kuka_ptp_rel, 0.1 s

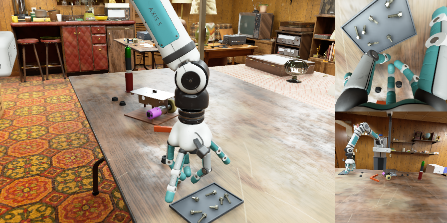R joints 34 58 91 0 31 -146, 530 -312 39, 0 0 -100, -38 92 0, 14, tips 0 -15 145, 109 -35 132, 9 12 145, -9 12 145, -109 -36 132. Torso joints 755. Base. Camera 230 -858 437, 38 86 -35, 92 -40 0

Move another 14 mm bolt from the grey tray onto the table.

PTP_REL {A1 0.66, A2 0.78, A3 -2.51, A4 0.05, A5 1.78, A6 -3.77}
GRIP(11.3)
SET_index({index_x -2.4, index_y 1.2, index_z 2.1})
SET_little({little_x 2.4, little_y 0.8, little_z 2.0})
